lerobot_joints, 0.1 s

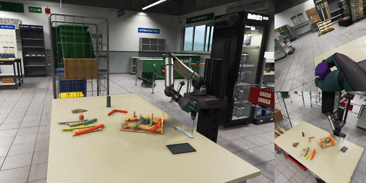R joints 15 54 50 104 49 42 -61, 362 361 194, -72 47 -51, 51 86 7, 2, tips 15 39 123, 23 55 124, 6 56 124, -10 44 56, -22 42 51. Torso joints 643. Base. Camera 1203 1310 573, -38 -90 -22, -92 39 3
{"j1.pos": 15.1, "j2.pos": 53.5, "j3.pos": 50.0, "j4.pos": 104.4, "j5.pos": 49.0, "j6.pos": 42.1, "j7.pos": -60.7, "grip.pos": 2, "thumb_x.pos": 15.3, "thumb_y.pos": 38.5, "thumb_z.pos": 122.7, "index_x.pos": 23.2, "index_y.pos": 54.8, "index_z.pos": 124.1, "middle_x.pos": 6.2, "middle_y.pos": 55.7, "middle_z.pos": 123.9, "ring_x.pos": -10.3, "ring_y.pos": 43.7, "ring_z.pos": 55.9, "little_x.pos": -21.7, "little_y.pos": 41.5, "little_z.pos": 51.0, "t1.pos": 643.4, "forward.pos": 0.0, "left.pos": 0.0, "turn_left.pos": 0.0}

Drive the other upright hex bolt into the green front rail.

{"j1.pos": 15.4, "j2.pos": 51.3, "j3.pos": 50.8, "j4.pos": 104.5, "j5.pos": 49.3, "j6.pos": 42.9, "j7.pos": -58.9, "grip.pos": 0, "thumb_x.pos": 14.5, "thumb_y.pos": 44.7, "thumb_z.pos": 120.9, "index_x.pos": 22.8, "index_y.pos": 51.3, "index_z.pos": 123.1, "middle_x.pos": 5.6, "middle_y.pos": 54.5, "middle_z.pos": 123.2, "ring_x.pos": -10.6, "ring_y.pos": 42.5, "ring_z.pos": 55.6, "little_x.pos": -20.9, "little_y.pos": 40.7, "little_z.pos": 51.8, "t1.pos": 643.6, "forward.pos": 0.0, "left.pos": 0.2, "turn_left.pos": 0.0}
